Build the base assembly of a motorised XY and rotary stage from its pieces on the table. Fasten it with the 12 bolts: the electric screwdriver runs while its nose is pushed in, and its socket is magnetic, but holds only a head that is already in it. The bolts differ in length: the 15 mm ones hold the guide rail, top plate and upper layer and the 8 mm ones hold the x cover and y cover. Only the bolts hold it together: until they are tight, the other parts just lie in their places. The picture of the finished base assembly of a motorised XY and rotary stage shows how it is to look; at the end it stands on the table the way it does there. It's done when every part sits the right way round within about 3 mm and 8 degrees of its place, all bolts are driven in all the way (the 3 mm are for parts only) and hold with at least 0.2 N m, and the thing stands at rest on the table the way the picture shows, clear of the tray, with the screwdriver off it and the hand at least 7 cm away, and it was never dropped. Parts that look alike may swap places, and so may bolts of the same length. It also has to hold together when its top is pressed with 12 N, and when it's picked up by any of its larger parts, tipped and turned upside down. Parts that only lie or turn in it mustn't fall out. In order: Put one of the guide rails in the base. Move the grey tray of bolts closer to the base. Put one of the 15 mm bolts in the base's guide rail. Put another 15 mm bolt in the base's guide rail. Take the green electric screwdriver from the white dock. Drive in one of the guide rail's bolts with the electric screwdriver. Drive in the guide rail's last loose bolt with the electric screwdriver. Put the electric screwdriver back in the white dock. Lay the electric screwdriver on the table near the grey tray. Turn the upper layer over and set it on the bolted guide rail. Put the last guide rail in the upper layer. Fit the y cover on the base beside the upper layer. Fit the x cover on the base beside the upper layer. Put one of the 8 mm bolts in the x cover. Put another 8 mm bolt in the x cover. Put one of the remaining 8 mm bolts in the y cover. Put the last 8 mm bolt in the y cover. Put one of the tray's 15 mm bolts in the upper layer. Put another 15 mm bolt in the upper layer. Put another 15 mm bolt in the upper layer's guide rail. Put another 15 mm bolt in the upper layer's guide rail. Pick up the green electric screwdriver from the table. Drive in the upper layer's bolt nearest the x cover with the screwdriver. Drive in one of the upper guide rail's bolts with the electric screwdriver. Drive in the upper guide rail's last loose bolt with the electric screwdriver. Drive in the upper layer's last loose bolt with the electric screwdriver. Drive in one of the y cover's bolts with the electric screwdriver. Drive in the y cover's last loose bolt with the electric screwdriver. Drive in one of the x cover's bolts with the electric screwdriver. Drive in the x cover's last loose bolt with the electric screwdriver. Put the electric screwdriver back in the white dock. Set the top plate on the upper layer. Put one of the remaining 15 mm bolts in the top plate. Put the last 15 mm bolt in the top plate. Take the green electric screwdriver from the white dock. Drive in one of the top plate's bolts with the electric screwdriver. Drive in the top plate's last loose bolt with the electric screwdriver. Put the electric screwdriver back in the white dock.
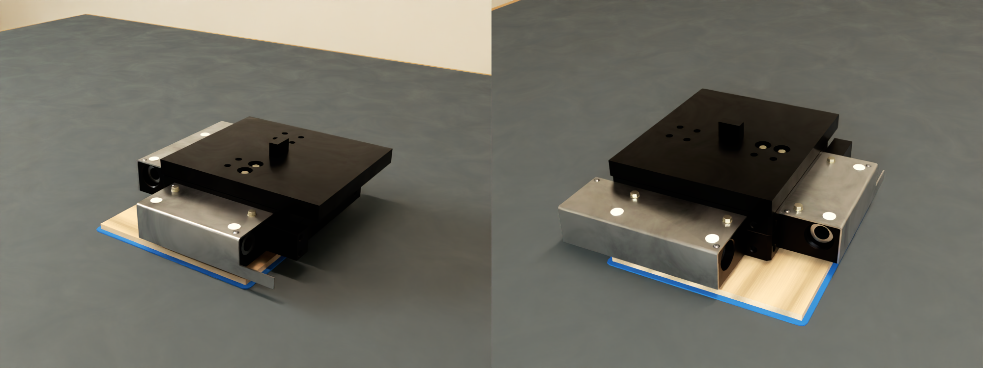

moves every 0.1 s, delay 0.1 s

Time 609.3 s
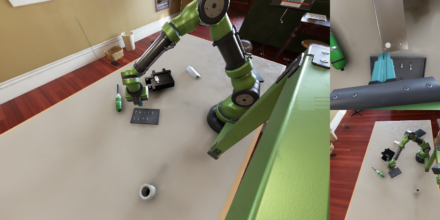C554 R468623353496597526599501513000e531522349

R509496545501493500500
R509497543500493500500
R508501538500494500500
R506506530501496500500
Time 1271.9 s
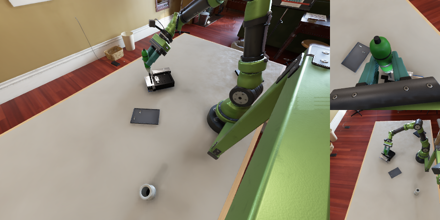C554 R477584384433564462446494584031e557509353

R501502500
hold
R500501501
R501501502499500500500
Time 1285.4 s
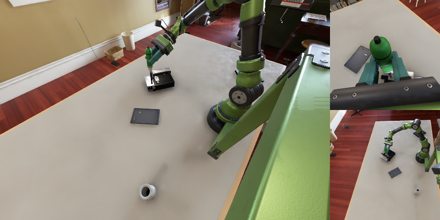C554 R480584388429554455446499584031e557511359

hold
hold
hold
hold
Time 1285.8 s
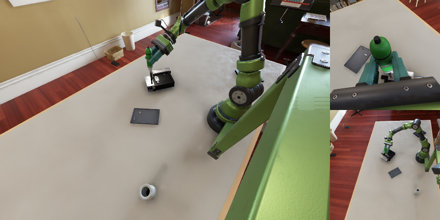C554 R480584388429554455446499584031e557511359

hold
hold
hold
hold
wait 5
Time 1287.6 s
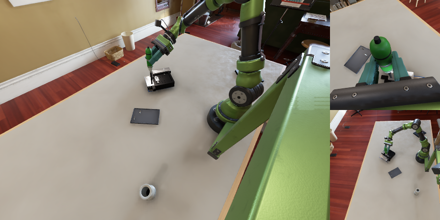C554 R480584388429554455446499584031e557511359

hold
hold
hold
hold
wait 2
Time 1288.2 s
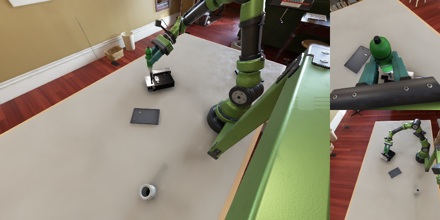C554 R480584388429554455446499584031e557511359

hold
hold
hold
R500502501
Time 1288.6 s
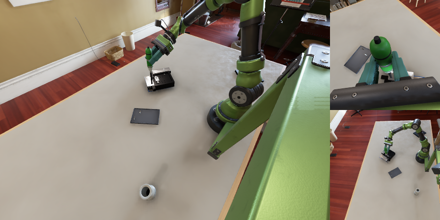C554 R480584388429554455446499584031e557511359

R500502501501500498500
R501502502
hold
hold
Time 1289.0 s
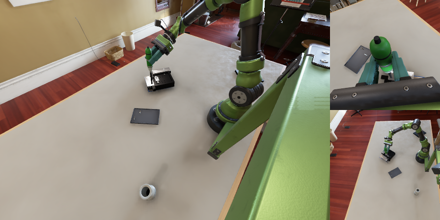C554 R480584388429554455446499584031e556511359

R501502501
hold
hold
hold
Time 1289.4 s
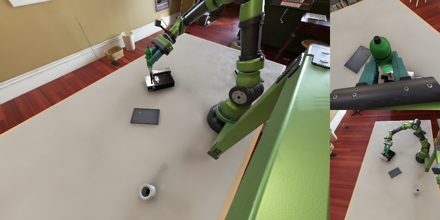C554 R480584388429554455446500584031e556511359

hold
R501505501
R501506501
R501506501
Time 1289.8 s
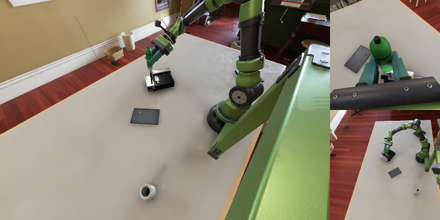C554 R480584388429554455446500584031e556511359

R501506501
R501507501
hold
R501507501
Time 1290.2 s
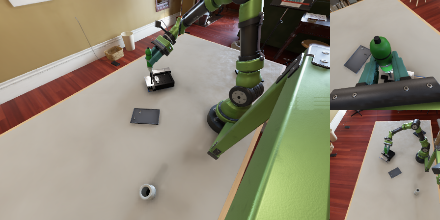C554 R480585388429554455446500584031e556512359

hold
R501508500
hold
hold
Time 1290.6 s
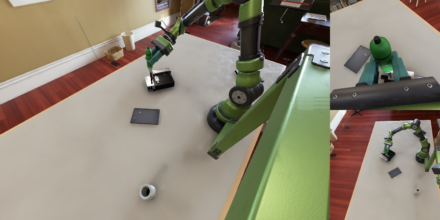C554 R480585388429554455446500584031e556512359

R501507501
hold
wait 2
R501507500
hold
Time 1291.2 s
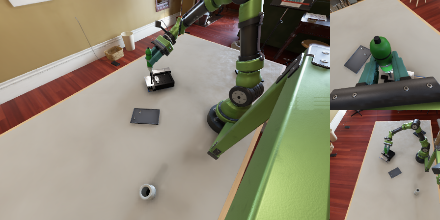C554 R480585388429554455446500584031e556512359

R501506500
hold
hold
hold
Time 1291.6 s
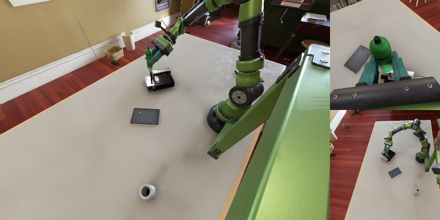C554 R480585388429554455446500584031e556512359

R501507501
hold
hold
R501506500
hold
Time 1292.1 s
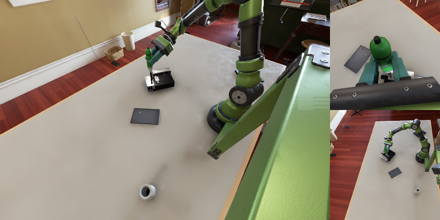C554 R480585388429554455446500584031e556512359

hold
hold
R501507501
hold
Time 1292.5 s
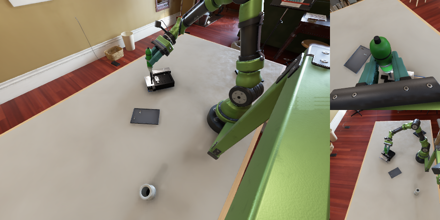C554 R480585388429554455446500584031e556512359

hold
hold
hold
hold
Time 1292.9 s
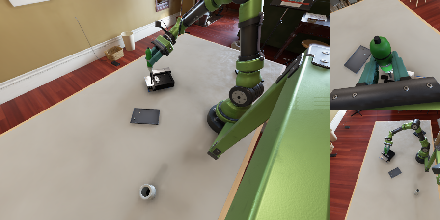C554 R480585388429554455446500584031e556512359

hold
hold
hold
hold
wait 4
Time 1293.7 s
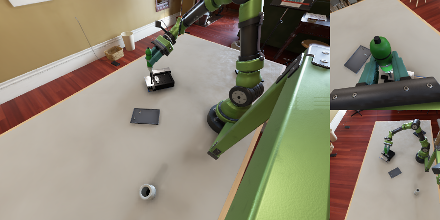C554 R480585388429554455446500584031e556512359

hold
hold
hold
hold
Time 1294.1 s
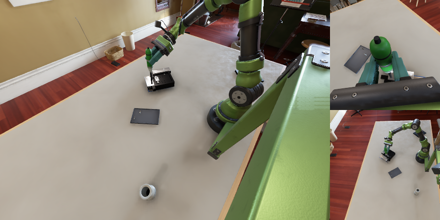C554 R480585388429554455446500584031e556512359

hold
hold
hold
hold
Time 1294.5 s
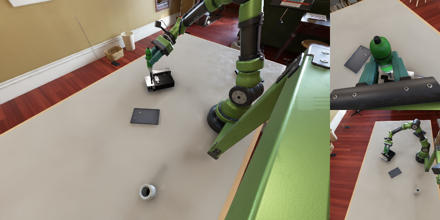C554 R480585388429554455446500584031e556512359

hold
hold
hold
hold
hold
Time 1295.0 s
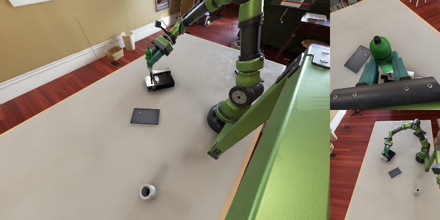C554 R480585388429554455446500584031e556512359

hold
hold
hold
hold
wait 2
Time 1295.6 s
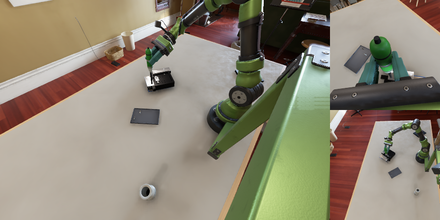C554 R480585388429554455446500584031e556512359

hold
hold
hold
hold
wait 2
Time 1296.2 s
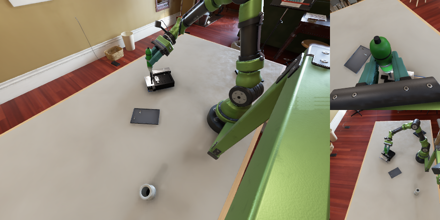C554 R480585388429554455446500584031e556512359

hold
hold
hold
hold
hold
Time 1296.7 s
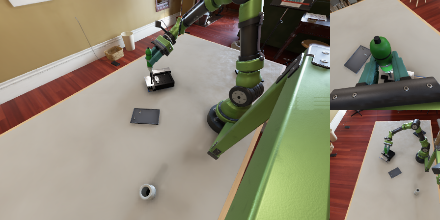C554 R480585388429554455446500584031e556512359

hold
hold
hold
hold
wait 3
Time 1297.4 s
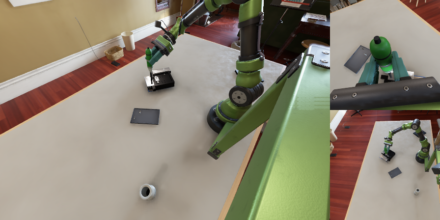C554 R480585388429554455446500584031e556512359

hold
hold
hold
hold
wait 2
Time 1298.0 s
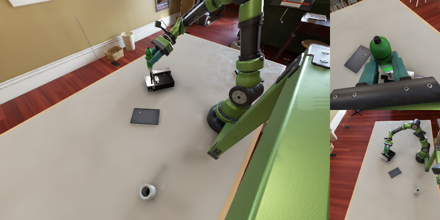C554 R480585388429554455446500584031e556512359

hold
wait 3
R501506500
hold
R501505501
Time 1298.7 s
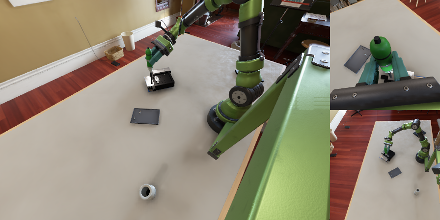C554 R480585388429554455446500584031e556512359

R501503501
R501502501
R501501501
R501501501
hold
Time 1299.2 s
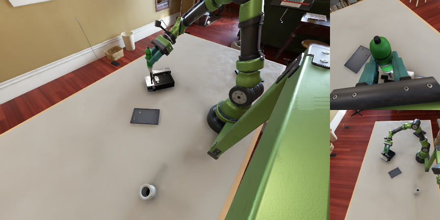C554 R480584388429554455446500584031e556511359

hold
hold
hold
hold
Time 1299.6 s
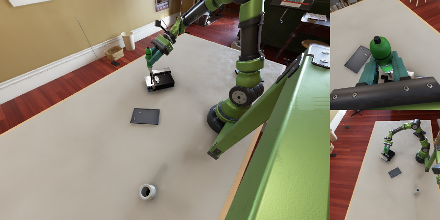C554 R480584388429554455446500584031e556511359

hold
hold
hold
hold
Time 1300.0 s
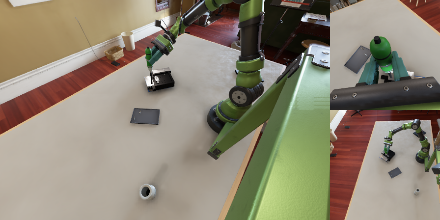C554 R480584388429554455446500584031e556511359

hold
hold
hold
hold
hold
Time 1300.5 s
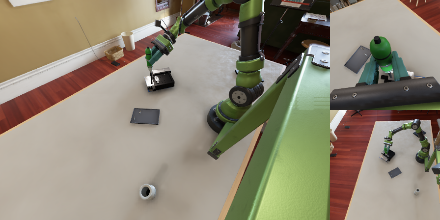C554 R480584388429554455446500584031e556511359

hold
hold
hold
hold
hold
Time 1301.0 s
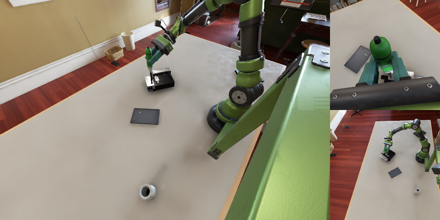C554 R480584388429554455446500584031e556511359

hold
hold
hold
hold
hold
